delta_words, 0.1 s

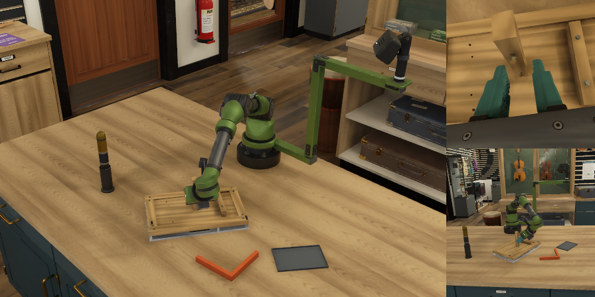R -80 968 1356, -18 70 69, 97 0 25, 30. Camera 1051, 0 50 87, 100 0 0

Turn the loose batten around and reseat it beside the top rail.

R left 2 down 6 away 6 tipaway 0
